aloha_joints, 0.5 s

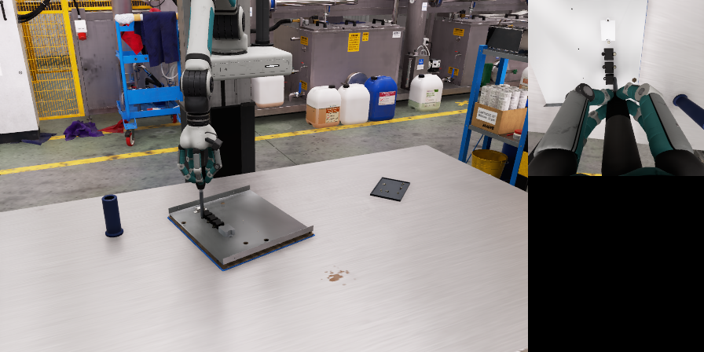R joints 26 48 95 -1 34 106, 578 -253 139, 4 -3 -100, -66 -75 -1, 21, tips 0 -20 146, 18 -10 145, 14 12 145, -6 17 144, -17 -1 144. Torso joints 780. Base. Camera 1704 -528 650, -85 35 -40, 38 93 0
[0.453, 0.846, 1.655, -0.013, 0.587, 1.847, 0.13, 0.000, -0.020, 0.146, 0.018, -0.010, 0.145, 0.014, 0.012, 0.145, -0.006, 0.017, 0.144, -0.017, -0.001, 0.144, 0.780, 0.000, 0.000, 0.000]

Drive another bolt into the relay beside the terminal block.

[0.453, 0.859, 1.654, -0.015, 0.576, 1.849, 0.04, 0.002, 0.005, 0.131, -0.014, 0.007, 0.119, -0.009, -0.011, 0.123, 0.008, -0.015, 0.118, 0.018, 0.002, 0.117, 0.780, 0.000, 0.000, 0.000]
